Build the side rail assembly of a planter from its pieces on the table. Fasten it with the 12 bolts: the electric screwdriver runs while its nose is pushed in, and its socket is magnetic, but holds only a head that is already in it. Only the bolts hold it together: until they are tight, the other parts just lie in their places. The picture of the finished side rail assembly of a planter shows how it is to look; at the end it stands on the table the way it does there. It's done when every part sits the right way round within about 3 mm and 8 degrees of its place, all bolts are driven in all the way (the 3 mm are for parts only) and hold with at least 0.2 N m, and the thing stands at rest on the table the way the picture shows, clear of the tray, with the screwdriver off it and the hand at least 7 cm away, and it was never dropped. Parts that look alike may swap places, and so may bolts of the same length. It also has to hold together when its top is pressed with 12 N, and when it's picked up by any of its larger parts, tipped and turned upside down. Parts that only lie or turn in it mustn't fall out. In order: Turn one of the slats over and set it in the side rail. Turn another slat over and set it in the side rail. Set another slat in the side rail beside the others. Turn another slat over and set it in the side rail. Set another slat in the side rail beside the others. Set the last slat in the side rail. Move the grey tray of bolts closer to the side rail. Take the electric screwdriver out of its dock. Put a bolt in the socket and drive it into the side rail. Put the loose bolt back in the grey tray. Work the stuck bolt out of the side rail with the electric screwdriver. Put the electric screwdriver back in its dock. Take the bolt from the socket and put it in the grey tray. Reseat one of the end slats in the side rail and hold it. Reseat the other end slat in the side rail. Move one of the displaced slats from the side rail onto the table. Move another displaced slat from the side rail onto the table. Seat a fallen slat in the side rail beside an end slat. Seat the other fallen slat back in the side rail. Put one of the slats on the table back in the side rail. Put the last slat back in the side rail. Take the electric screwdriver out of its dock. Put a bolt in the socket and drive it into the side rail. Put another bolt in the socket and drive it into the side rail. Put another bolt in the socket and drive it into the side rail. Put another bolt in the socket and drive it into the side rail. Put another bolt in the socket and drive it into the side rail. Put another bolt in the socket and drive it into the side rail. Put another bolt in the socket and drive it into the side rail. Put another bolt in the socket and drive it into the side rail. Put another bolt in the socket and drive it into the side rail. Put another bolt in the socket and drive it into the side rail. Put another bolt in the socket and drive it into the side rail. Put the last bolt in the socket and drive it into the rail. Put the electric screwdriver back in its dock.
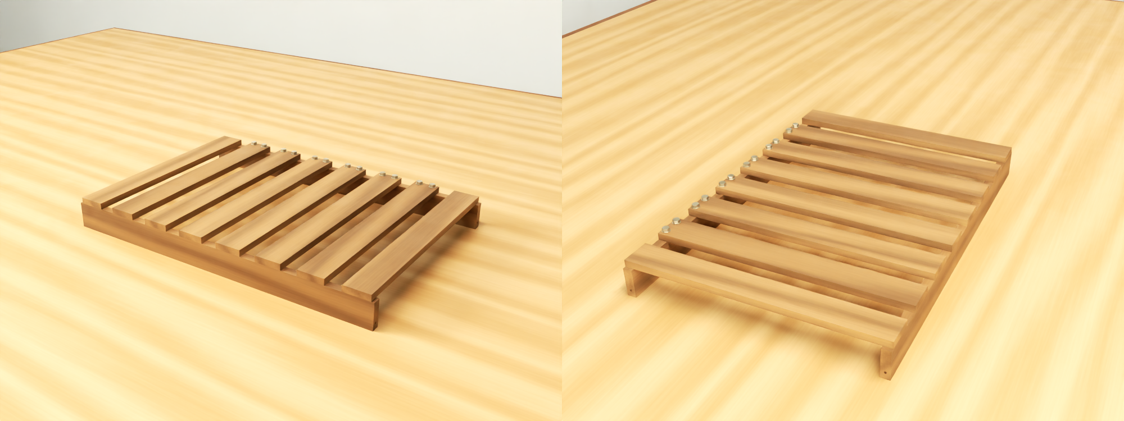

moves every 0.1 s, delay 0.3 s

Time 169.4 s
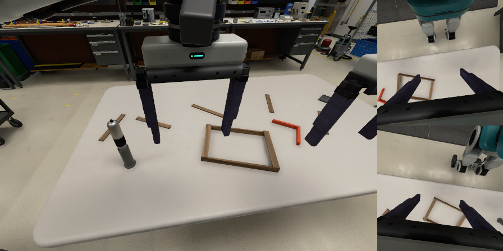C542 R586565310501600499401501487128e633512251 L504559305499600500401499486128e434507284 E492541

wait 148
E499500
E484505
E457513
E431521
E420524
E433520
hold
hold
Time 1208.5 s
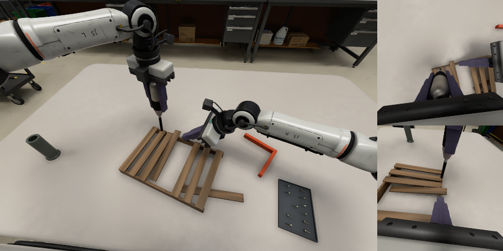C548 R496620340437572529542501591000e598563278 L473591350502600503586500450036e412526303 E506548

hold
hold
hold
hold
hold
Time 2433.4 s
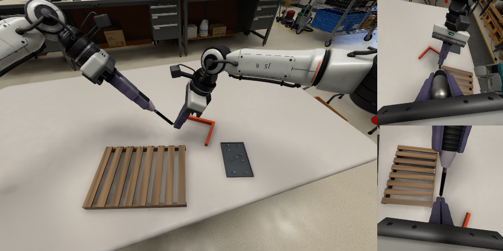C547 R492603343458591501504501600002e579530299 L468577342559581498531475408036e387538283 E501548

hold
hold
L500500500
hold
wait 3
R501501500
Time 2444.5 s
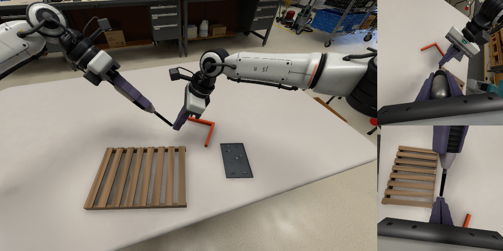C548 R494610346457590500503501600000e582536303 L471583345559581498561454435036e390544286 E501548

L500497499481475500500
R500501499 L501500499481476500500
L501498500485480500500
L500498499490487500500
R499499500 L500499499497496500500
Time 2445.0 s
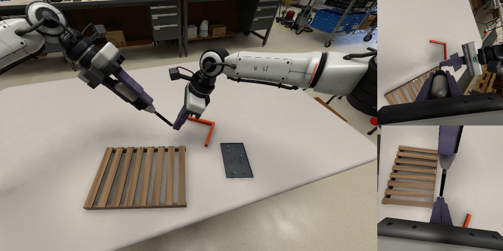C548 R494609346457590500503501600000e582536303 L472582345560580498580441488036e389541286 E501548

L500500500504506500500
L500500500506509500500
hold
hold
hold
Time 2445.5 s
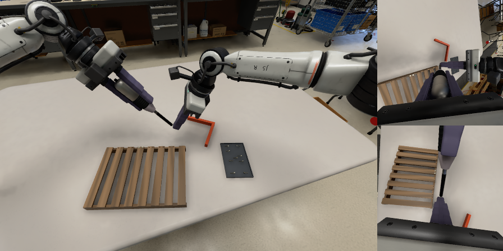C548 R494609346458591501503501600000e582535303 L472581345560580499580440500036e389540286 E501548

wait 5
R502502500
R503503500
hold
hold
hold
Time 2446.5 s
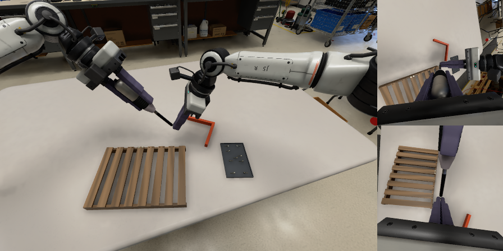C548 R494609346457590501503501600002e582536303 L472582345560580499580440498036e389540286 E501548

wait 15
R500500500
R499500500500501499523
R499500500
hold
R500500500
hold
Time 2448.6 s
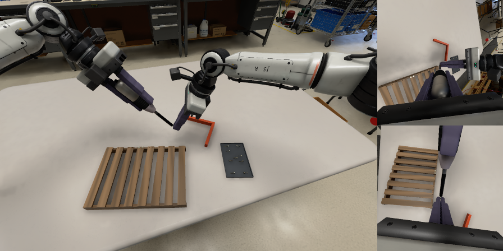C548 R494609346457590501504501600002e582536303 L472582345560580499580440498036e389540286 E501548

hold
R500499499
R503498499
R507498499500500499485
R516499496500499496500 L499500498500500502500
